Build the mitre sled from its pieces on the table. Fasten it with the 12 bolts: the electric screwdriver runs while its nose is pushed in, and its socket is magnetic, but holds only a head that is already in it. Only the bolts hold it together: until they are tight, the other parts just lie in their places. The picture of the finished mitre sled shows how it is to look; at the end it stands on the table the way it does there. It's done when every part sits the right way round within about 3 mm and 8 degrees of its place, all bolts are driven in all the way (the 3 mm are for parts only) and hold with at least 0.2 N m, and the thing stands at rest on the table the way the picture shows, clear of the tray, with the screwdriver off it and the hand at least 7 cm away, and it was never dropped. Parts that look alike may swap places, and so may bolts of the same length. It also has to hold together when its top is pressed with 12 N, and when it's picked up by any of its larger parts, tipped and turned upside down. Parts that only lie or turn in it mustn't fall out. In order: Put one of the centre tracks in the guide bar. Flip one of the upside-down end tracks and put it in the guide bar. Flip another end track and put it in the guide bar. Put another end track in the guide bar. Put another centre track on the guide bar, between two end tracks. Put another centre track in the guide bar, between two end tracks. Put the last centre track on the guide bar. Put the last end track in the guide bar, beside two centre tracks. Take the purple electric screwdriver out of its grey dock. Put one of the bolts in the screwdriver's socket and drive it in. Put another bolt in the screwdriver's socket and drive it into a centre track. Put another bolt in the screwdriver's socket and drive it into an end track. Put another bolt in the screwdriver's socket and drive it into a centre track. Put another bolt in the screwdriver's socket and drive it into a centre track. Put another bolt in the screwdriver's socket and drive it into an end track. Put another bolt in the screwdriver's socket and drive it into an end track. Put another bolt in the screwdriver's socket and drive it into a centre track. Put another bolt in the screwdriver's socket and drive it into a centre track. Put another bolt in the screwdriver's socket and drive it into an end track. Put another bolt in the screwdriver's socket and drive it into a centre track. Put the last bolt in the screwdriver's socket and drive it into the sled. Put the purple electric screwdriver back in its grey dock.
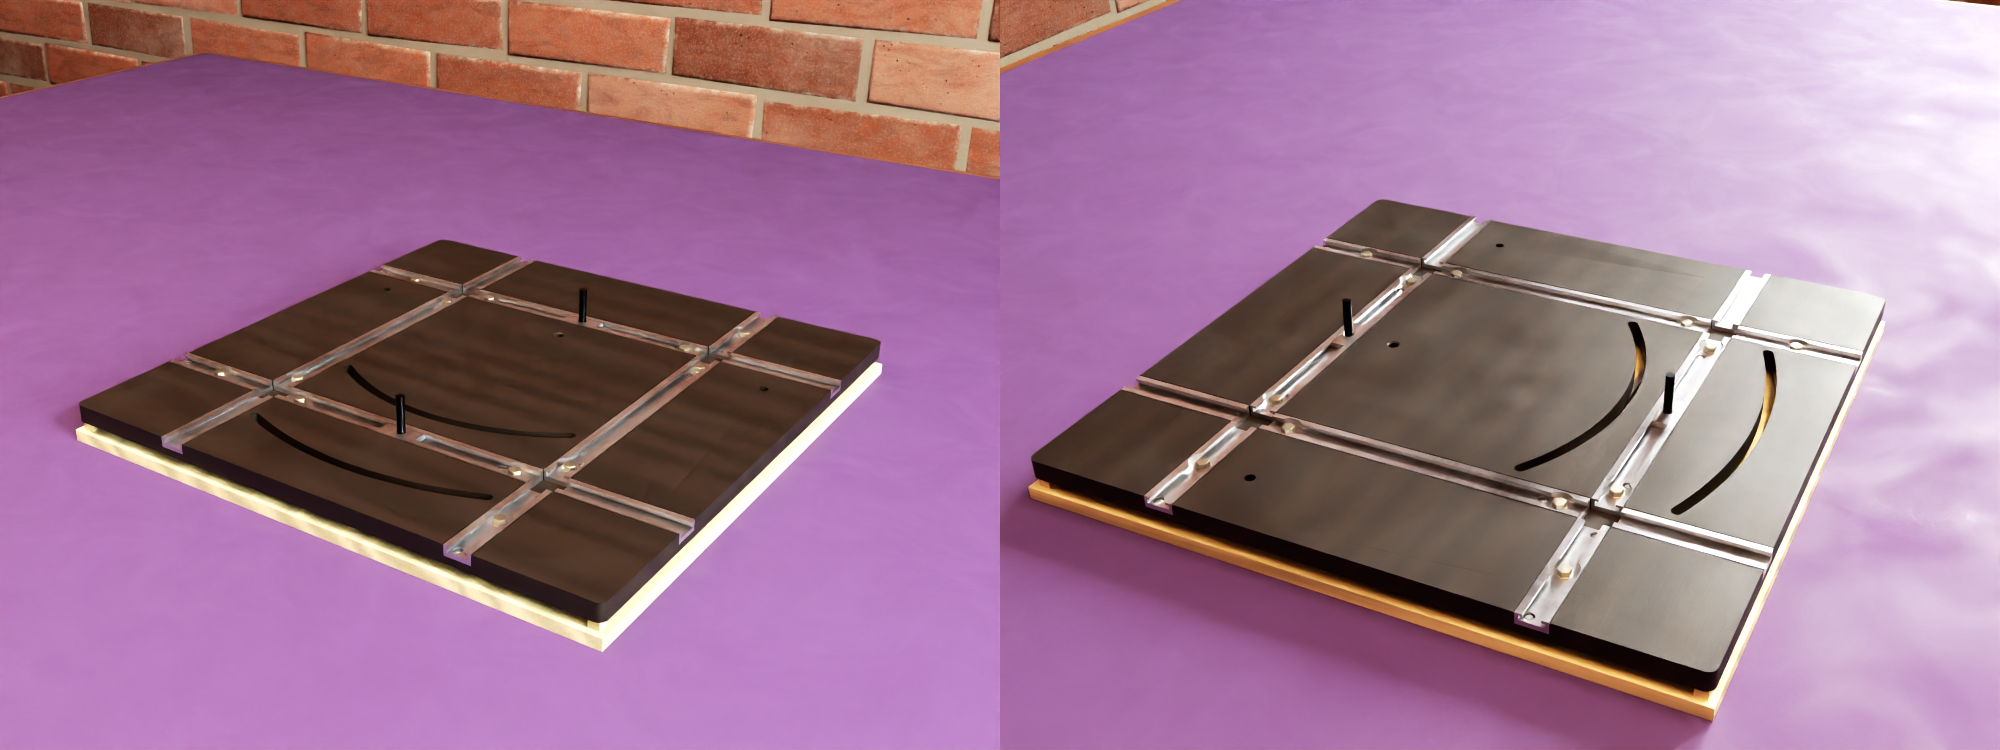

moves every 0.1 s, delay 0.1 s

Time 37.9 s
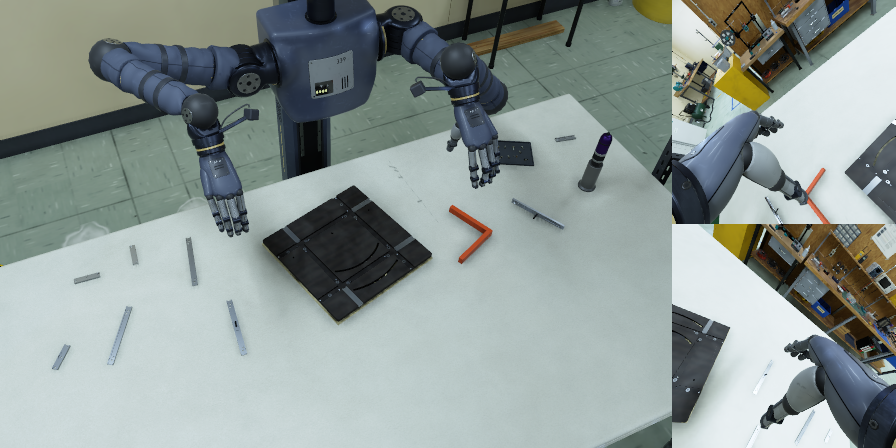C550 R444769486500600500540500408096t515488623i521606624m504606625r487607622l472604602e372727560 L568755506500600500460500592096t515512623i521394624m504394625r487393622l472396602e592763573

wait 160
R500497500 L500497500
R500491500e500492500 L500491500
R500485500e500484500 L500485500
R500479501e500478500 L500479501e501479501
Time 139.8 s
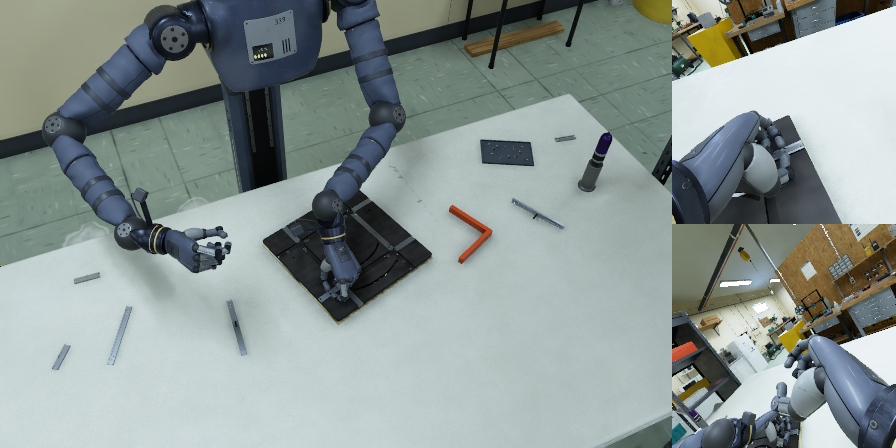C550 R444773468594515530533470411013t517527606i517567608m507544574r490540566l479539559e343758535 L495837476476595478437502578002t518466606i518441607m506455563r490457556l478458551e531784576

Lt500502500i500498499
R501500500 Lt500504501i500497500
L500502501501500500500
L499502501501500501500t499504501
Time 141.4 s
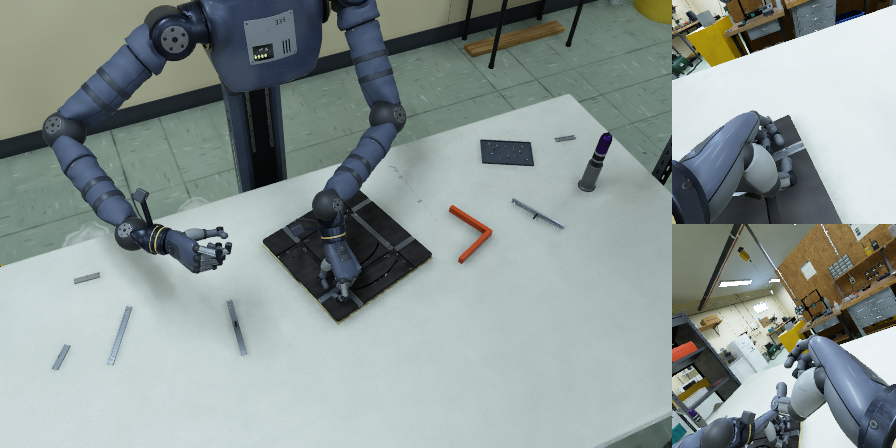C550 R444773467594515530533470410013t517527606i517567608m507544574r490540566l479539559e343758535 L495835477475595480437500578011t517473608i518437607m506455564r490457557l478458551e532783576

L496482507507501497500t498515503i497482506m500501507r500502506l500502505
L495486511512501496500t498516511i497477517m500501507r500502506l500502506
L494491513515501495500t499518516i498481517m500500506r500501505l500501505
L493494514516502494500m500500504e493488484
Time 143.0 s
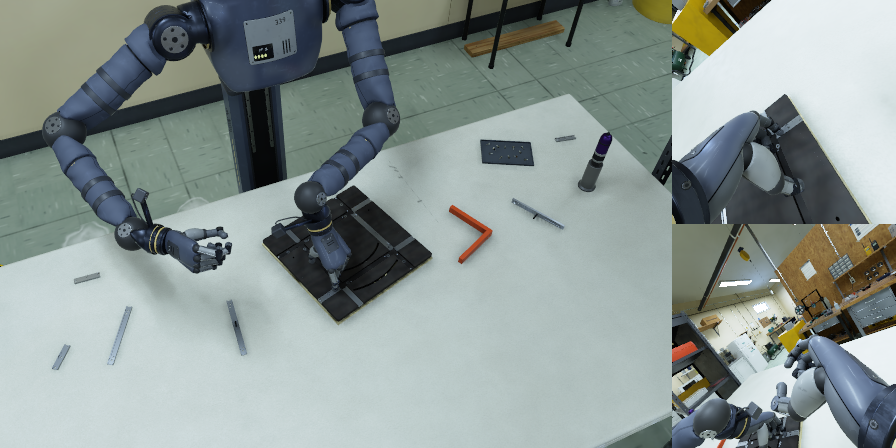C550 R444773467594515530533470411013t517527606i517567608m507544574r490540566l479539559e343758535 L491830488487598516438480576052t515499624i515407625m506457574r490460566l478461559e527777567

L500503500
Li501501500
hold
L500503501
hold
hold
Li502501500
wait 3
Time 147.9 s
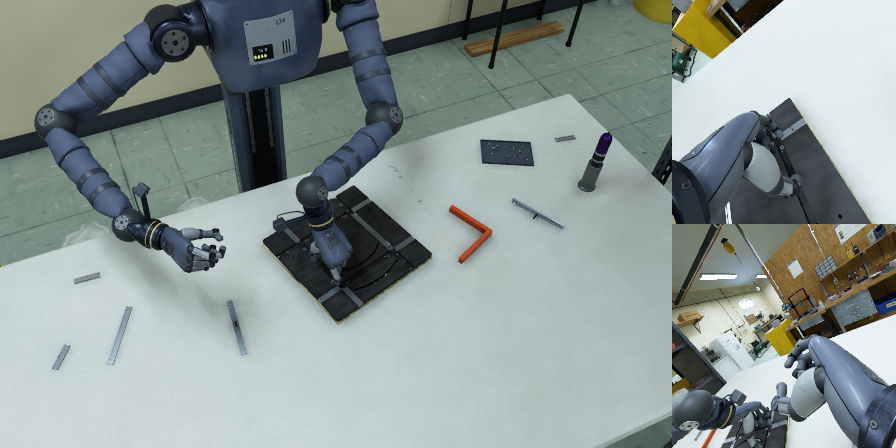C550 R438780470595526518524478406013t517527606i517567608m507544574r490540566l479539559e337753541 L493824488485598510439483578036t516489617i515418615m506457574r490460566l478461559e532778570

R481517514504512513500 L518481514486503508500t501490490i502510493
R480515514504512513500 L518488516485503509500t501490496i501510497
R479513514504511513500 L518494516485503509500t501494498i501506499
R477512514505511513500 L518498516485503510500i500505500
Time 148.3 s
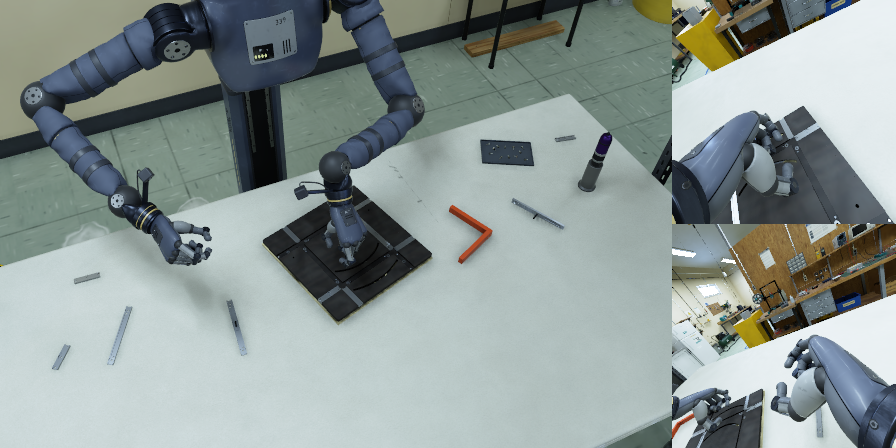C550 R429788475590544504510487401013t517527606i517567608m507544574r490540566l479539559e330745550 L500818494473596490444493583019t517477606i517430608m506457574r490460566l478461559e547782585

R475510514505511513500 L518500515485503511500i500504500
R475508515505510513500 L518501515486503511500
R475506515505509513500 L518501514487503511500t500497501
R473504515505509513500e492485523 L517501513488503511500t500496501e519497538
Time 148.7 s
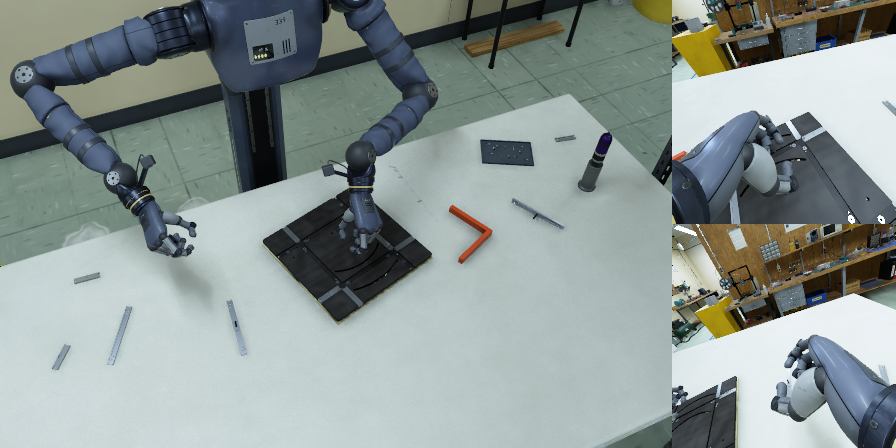C550 R418792481579561494497495400013t517527606i517567608m507544574r490540566l479539559e325736558 L507818500458586472448503586017t517477606i517433608m506457574r490460566l478461559e556784604

R469502515505508513500e493501536 L517500512488503512500t500499500i500501500
R464500517506508514500 L518497512488503513500t501498499i501504499m500500499r500500499
R460499519507507515500 L518496513488503513500t500495497i501507497m500500497r500500497l501499497
R458498520507505515500 L518495513488503513500t500499500i500499500m500500501r500500501l500500501
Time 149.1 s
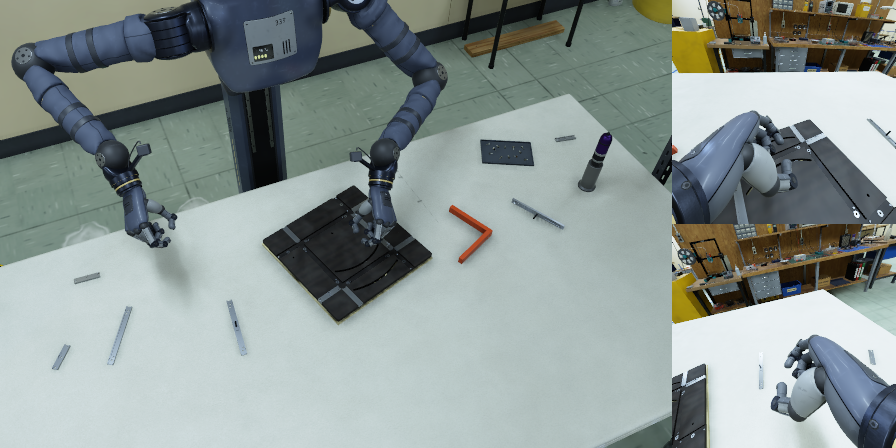C550 R402793488564577491485502401013t517527606i517567608m507544574r490540566l479539559e323739575 L514816505442571460451509587011t517473606i518437607m506457573r490460565l479461559e563781619

R457496519507503514500 L518496513489503514500t500500501r500500501l500500501
R454496517507502513500e508516539 L519496512490503515500
R452496514506500512500e510518534 L518496512490503516500
R452497511505498511500e512520527 L518496511490503516500
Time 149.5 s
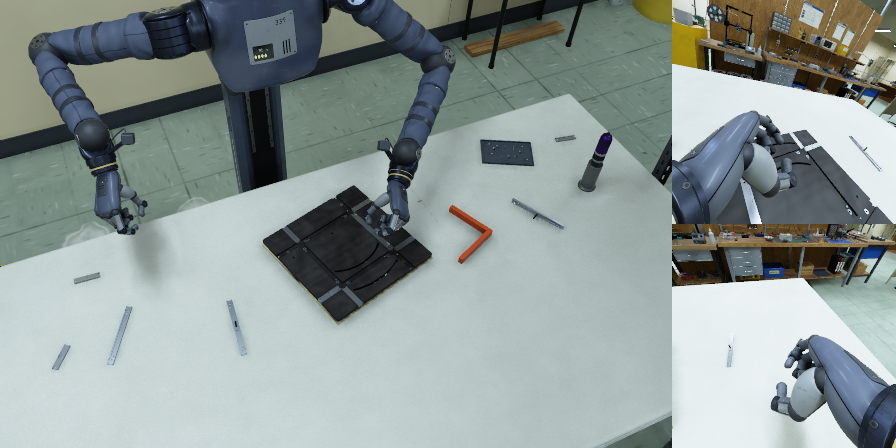C550 R382791496547588498481508402013t517527606i517567608m507544574r490540566l479539559e326745593 L522814510427550453453513587012t517473607i518434608m506457575r490460566l479461560e569775627

R452501509504496510500e513523520 L518496512491503516500
R452506507503494508500e513526514 L519495512492503516500
R453512504502491507500e514529506 L518495513493503516500
R457519500501488506500e515532497 L517495513493503517500
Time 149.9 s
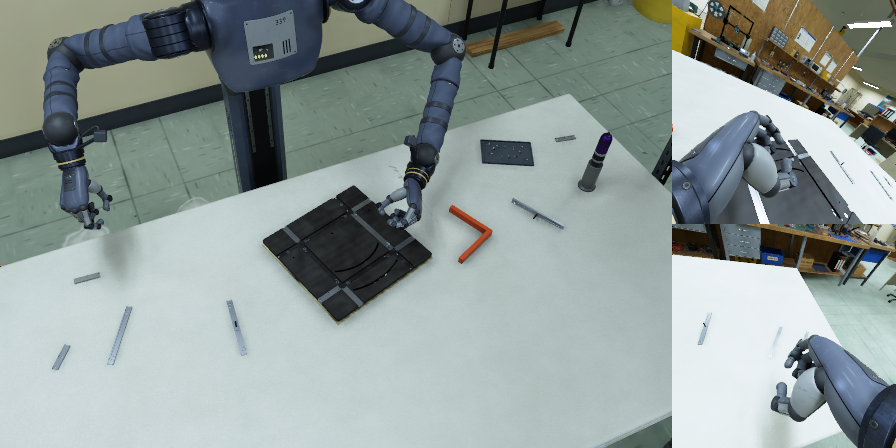C550 R361794499536593506489510401013t517527606i517567608m507544574r490540566l479539559e331757599 L529811515416525452453512588012t517473607i518434608m506457575r490460566l479461560e575768628

R461525495500487504500e516534489 L517496513494503517500
R465531490498486503500e511525483 L516496512494503517500
R470537486497484502500 L516495512495504518500
R474542483496484501500 L516495512496504518500
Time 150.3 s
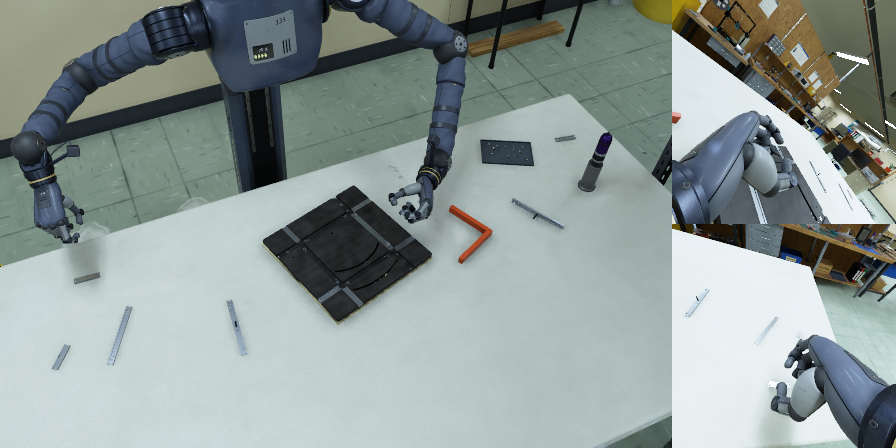C550 R345807496530595511510508401013t517527606i517567608m507544574r490540566l479539559e336767593 L536808521411498455455508589012t517473607i518434608m506457575r490460566l479461560e575767627

R479544481495485500500 L517495511496503517500
R484543482495487500500 L516496511497503517500
R489540485496489500500 L514497510498503515500
R493534490497492500500 L509498507499502511500
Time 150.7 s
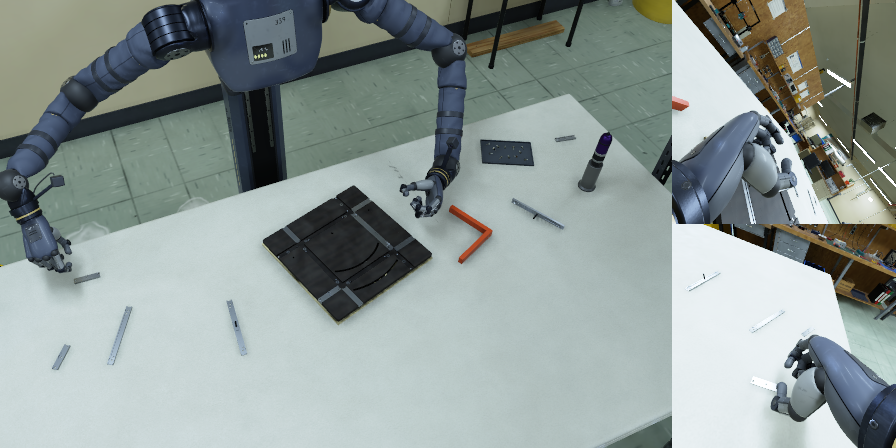C550 R338826488529595511530502405013t517527606i517567608m507544574r490540566l479539559e338771580 L543805526412474460458501591012t517473607i518434608m506457575r490460566l479461560e574768626

R496526495498496500500 L505499504499501507500
R498516499
R500508500
hold
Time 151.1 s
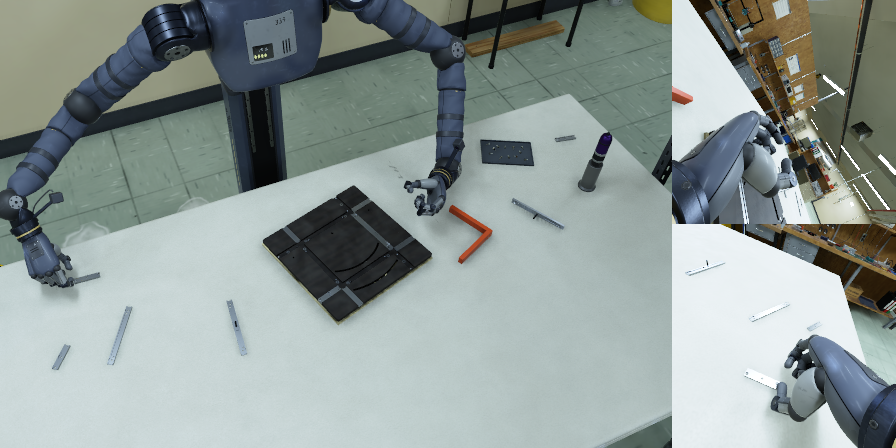C550 R337834487529595510533500406013t517527606i517567608m507544574r490540566l479539559e340774576 L544805527414469461459500591012t517473607i518434608m506457575r490460566l479461560e574769625

hold
hold
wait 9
R501501501
R503502502499499500500
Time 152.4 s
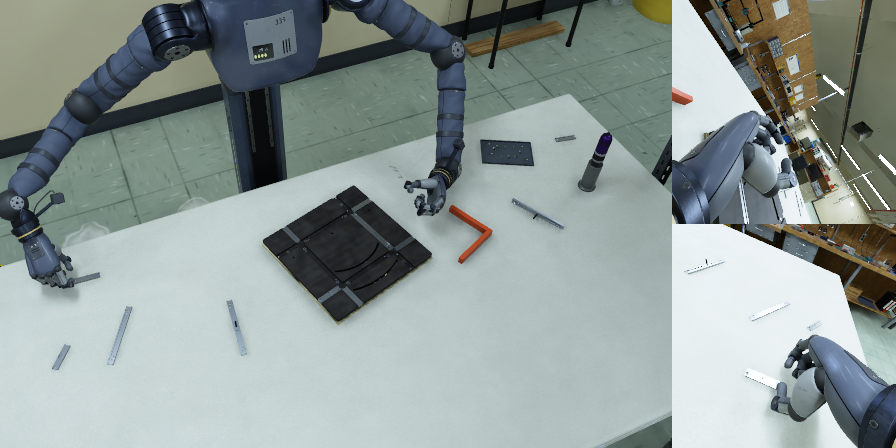C550 R338834487529595510533500406013t517527606i517567608m507544574r490540566l479539559e340774576 L545805527414469461459500591012t517473607i518434608m506457575r490460566l479461560e574769625

R508503504
R514504507498500499500
R517506509497500499500
R518507510496499499500
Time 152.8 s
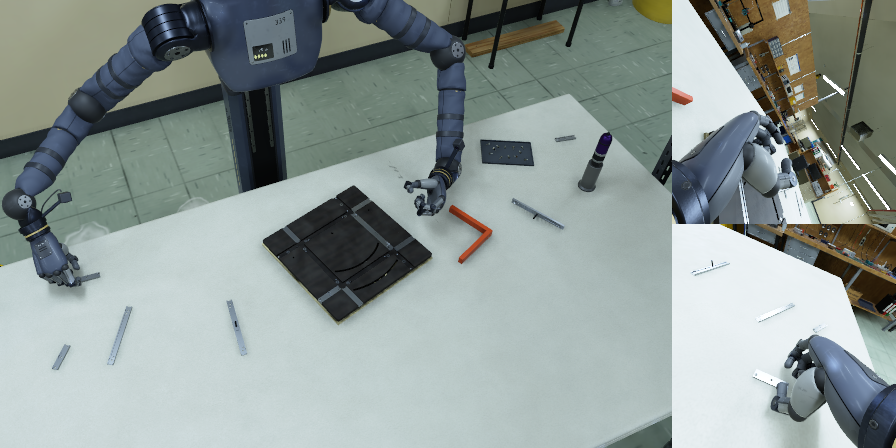C550 R343836489530595508534497406013t517527606i517567608m507544574r490540566l479539559e342777581 L545805527414469461459500591012t517473607i518434608m506457575r490460566l479461560e574769625

R516508508497499499500
R513510505498500499500
R508511502
R504511501
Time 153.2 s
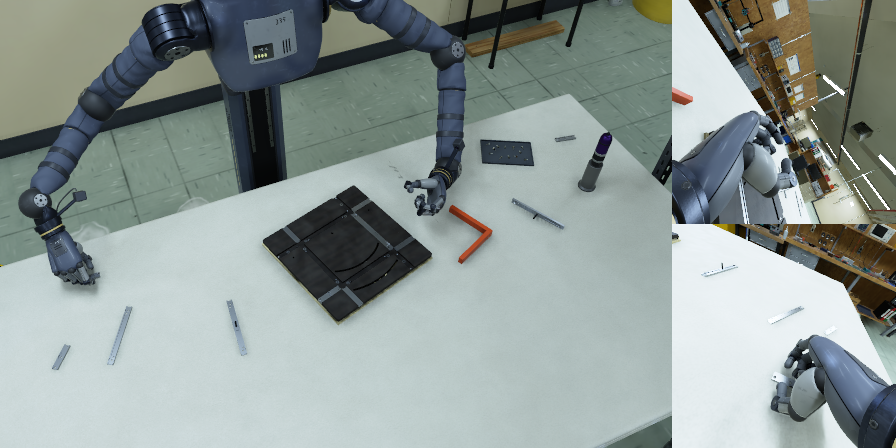C550 R348840492531595505534493406013t517527606i517567608m507544574r490540566l479539559e345780585 L545805527414469461459500591012t517473607i518434608m506457575r490460566l479461560e574769625

R501508500
R500505500
hold
R500503500
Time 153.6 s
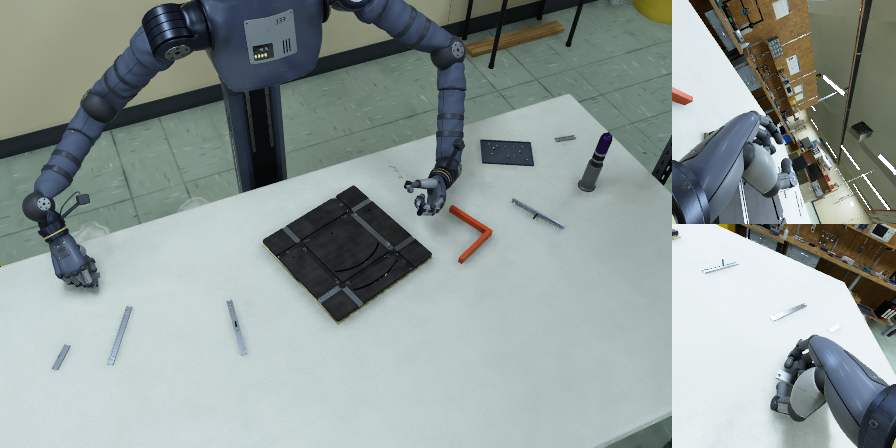C550 R349842492531595505534493406013t518527605i517567608m507544574r490540566l479539559e346781584 L545805527414469461459500591012t517473607i518434608m506457575r490460566l479461560e574769625

Rt500504501i500496500
Rt500501500i500498499
Rt500504499i501496498m500500497r500501498l500500498
Rt500506499i501495498r500500497l500500497
Rt500506499m500500497
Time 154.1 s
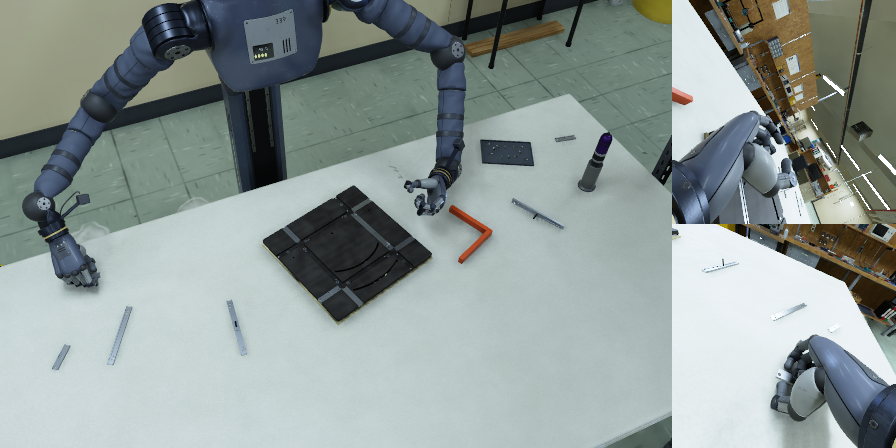C550 R349842492531595505534494406010t518529605i518563606m507544573r490540565l479539558e346781584 L545805527414469461459500591012t517473607i518434608m506457575r490460566l479461560e574769625

Rm500500497r500500497l501500497
R500501500t500504500i500497500m500500497r500500497
Rm500500497l500501498
Rt499497502i499501502m500500505r500500504l499500504
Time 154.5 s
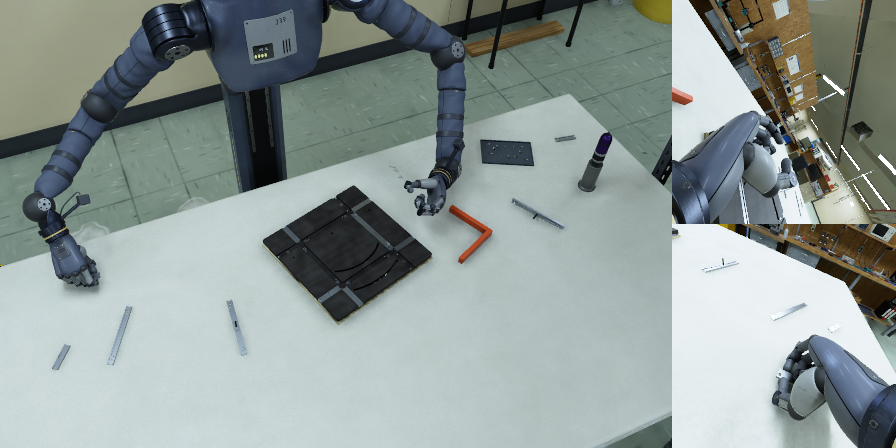C550 R349842492531595505534493406003t518534605i518560606m507544569r490540561l480539555e346781584 L545805527414469461459500591012t517473607i518434608m506457575r490460566l479461560e574769625

Rt500499500i500499500m500500504r500501504l499500504
Rt500502499i501497499m500500501r500501500l500500501
Rt500503499i501496498m500500497r500500497l501501497
Rt500505499i501495498r500500497l501501497
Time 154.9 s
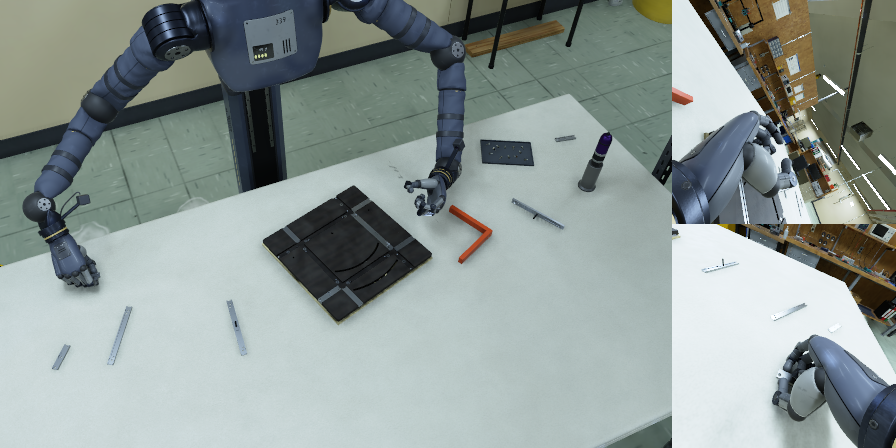C550 R349842492531595505534493406003t518534605i519559607m507544571r490541563l479540557e346781584 L545805527414469461459500591012t517473607i518434608m506457575r490460566l479461560e574769625

Rm500500497r500500497l500501498
Rt500505499m500500497l500500498
Rm500500497r500501497l500500498
Rm500500497r500501497l500501498
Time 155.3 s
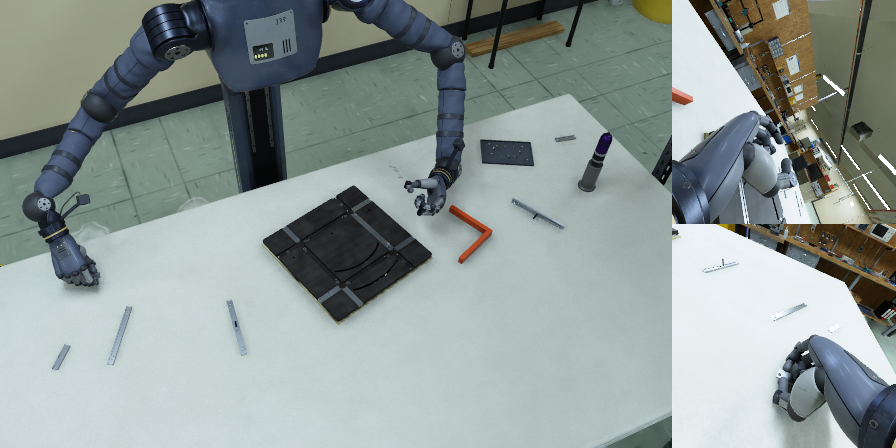C550 R349842492531595505534493406002t518534605i519559607m507544567r490541560l479540554e346781584 L545805527414469461459500591012t517473607i518434608m506457575r490460566l479461560e574769625

Rm500500497l500501498
Rr500501498
Rm500501498r500501498l500501498
hold
Rr500501499
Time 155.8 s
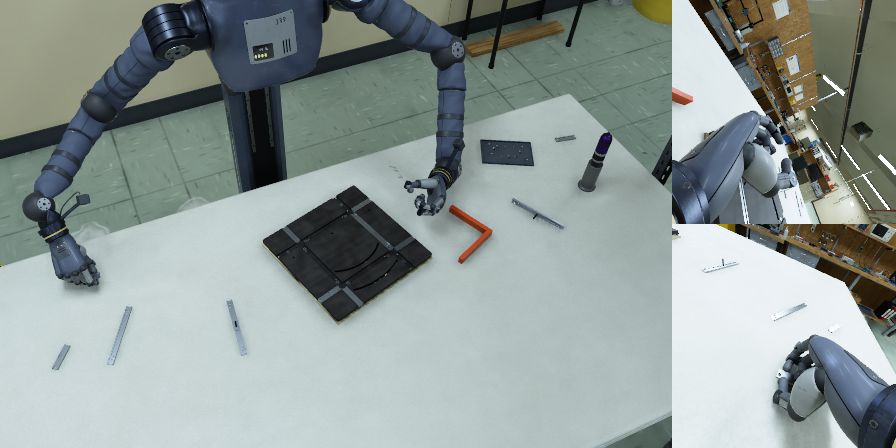C550 R349842492531595505534493406003t518534605i519559607m507545563r490542556l478542551e346781584 L545805527414469461459500591012t517473607i518434608m506457575r490460566l479461560e574769625

hold
R500500500 L497501499
R500497500 L493502497
R503490500501500499500t500505498 L487504494
R507482501502501499500t500506497i500494498 L482507492
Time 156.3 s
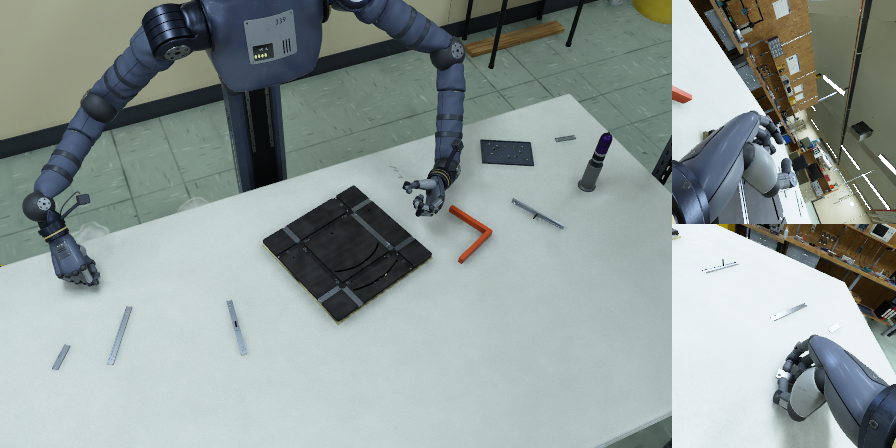C550 R349841492531595505534494406003t518534606i519559607m507545563r490543556l478542550e346780585 L543805526414469461459500591012t517473607i518434608m506457575r490460566l479461560e573771625

R516473502505502498500i501494498 L483507493
R526467502509503496500 L488505495
R534466502512505494500 L494502497
R537468501514506494500t501506497 L498501499
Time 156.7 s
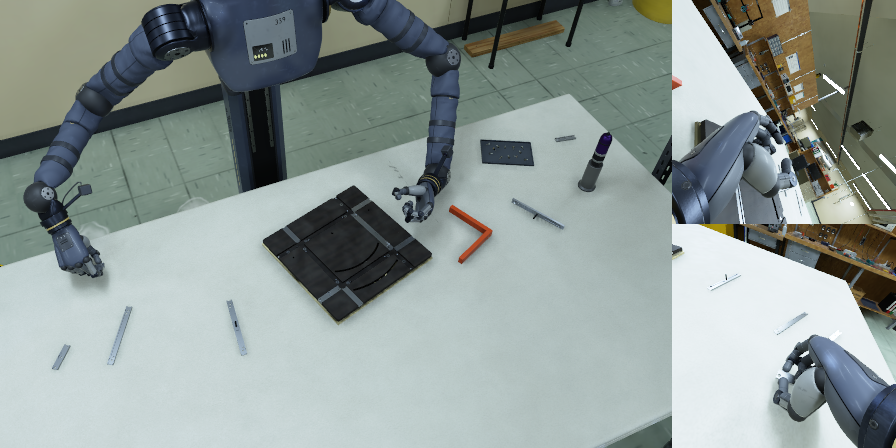C550 R357829493535593513531501405003t518534606i519559608m507545563r490543556l478542550e342776587 L536808524414469461459500591012t517473607i518434608m506457575r490460566l479461560e570773623

R539471500514506493500
R540477500514506493500
R541480501514507492500
R540480500513508492500e496496487
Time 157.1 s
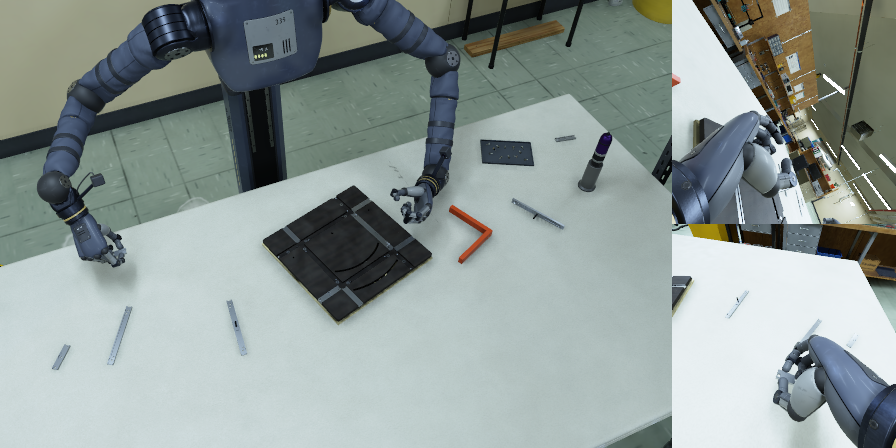C550 R375817494545585528523519404003t518534606i519559608m507545563r490543556l478542550e339773582 L536808523414469461459500591012t517473607i518434608m506457575r490460566l479461560e570774623

R539479501513508492500
R539477501513508492500
R541475502512509491500
R542473503511510491500
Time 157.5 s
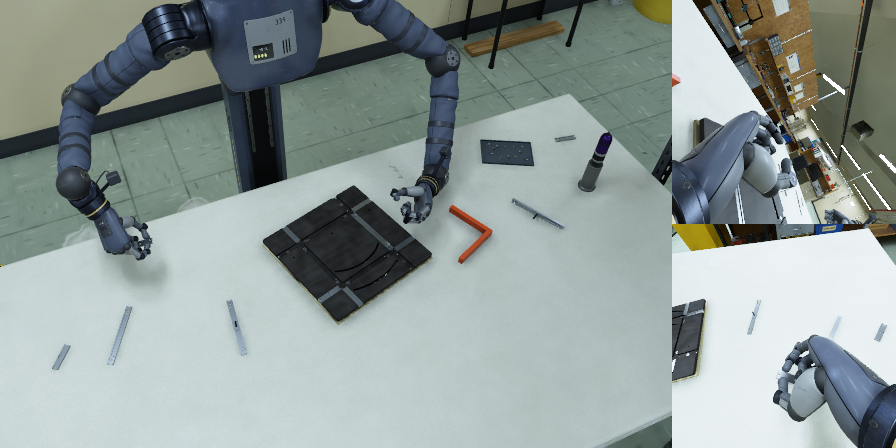C550 R393807495559572537514535407003t518534606i519559608m507545563r490543556l478542550e338773576 L536808523414469461459500591012t517473607i518434608m506457575r490460566l479461560e570774623

R543473504510510491500
R543473503510510491500
R542474502510510491500
R542475502508510490500
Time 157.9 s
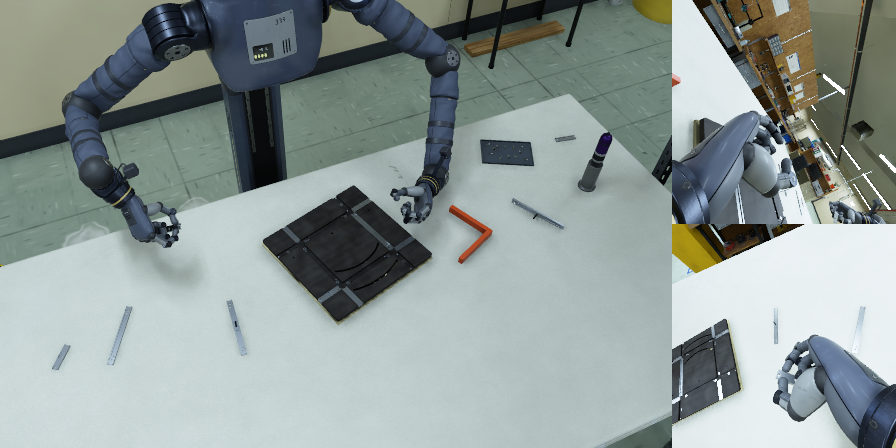C550 R412795497573558537506548412003t518534606i519559608m507545563r490543556l478542550e340774570 L536808524414469461459500591012t517473607i518434608m506457575r490460566l479461560e570773623

R542476503507510490500
R542476504506510490500
R542477504505509489500
R542479504504509489500
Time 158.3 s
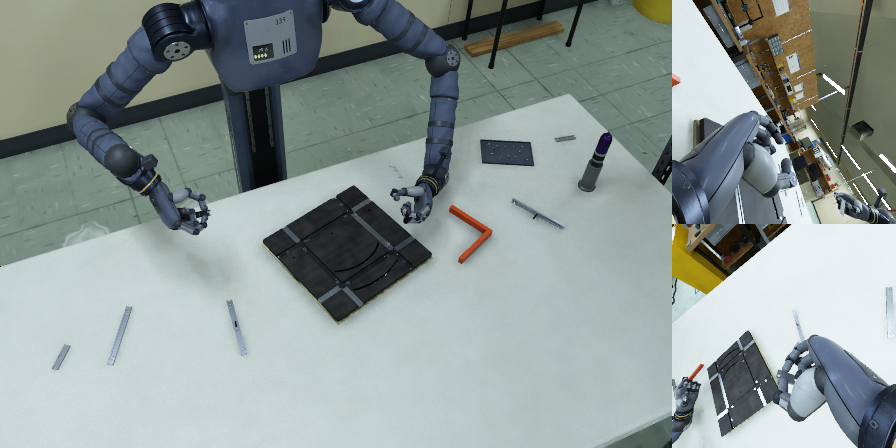C550 R431784498585543530501556417002t518534606i519559608m507545563r490543556l478542550e346779565 L536808523414469461459500591012t517473607i518434608m506457575r490460566l479461560e570773623

R543481505502509489500t501506497
R545484506501509488500
R547488507499508486500
R549490507497508485500 L500500500
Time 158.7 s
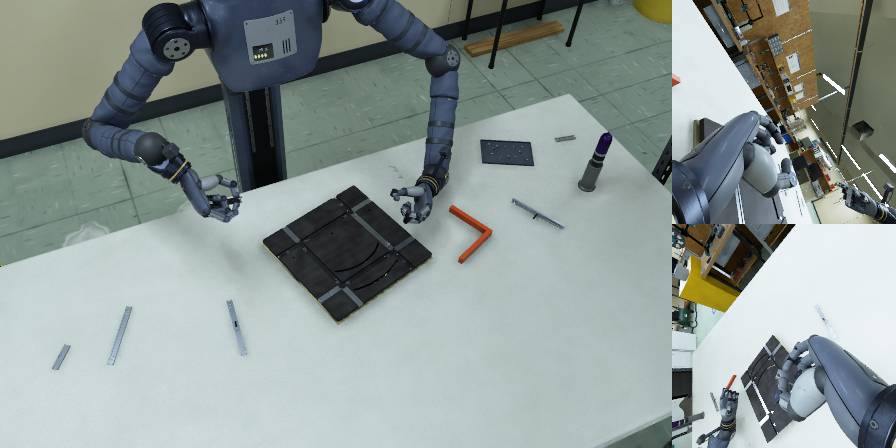C550 R451776500594527520500558419002t518534606i519559608m507545563r490543556l478542550e357789563 L536808523414469461459500591012t517473607i518434608m506457575r490460566l479461560e570773623

R549494507495506485500
R548499508493504485500
R545504508492502485500
R543509508491501486500
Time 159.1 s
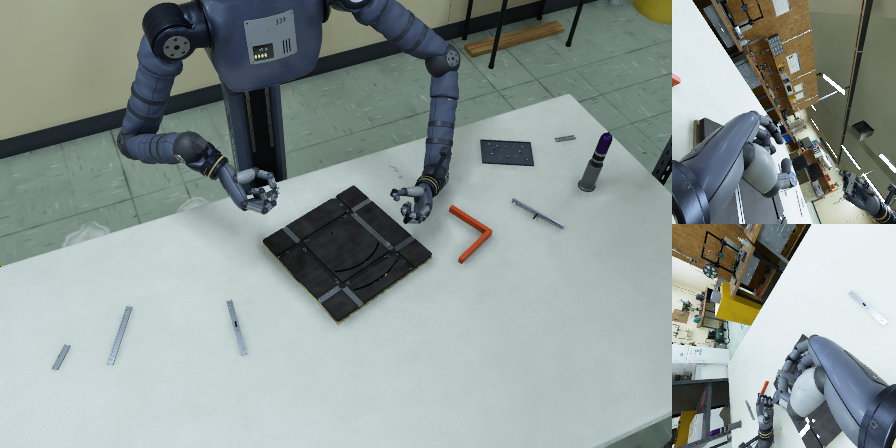C550 R472773503599505511507551414002t518534606i519559608m507545563r490543556l478542550e376799571 L536808523414469461459500591012t517473607i518434608m506457575r490460566l479461560e570774623

R541513507491499487500
R539515507490497487500
R538517507489496487500
R537520507488495487500
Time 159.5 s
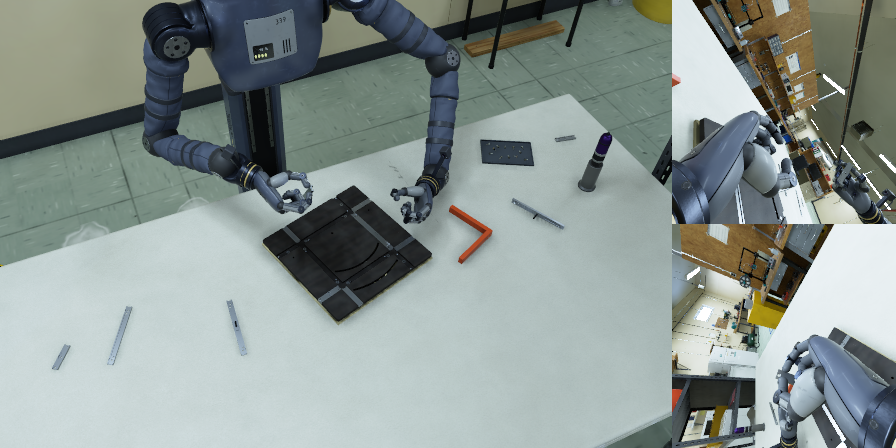C550 R490777506598487515519536408002t518534606i519559608m507545563r490543556l478542550e384802574 L536808523414469461459500591012t517473607i518434608m506457575r490460566l479461560e570774623

R534521507489494489500 L498499499
R529522505490495491500 L495498498
R524523502491495493500e493473423 L493497496
R523525502491494493500 L486495493
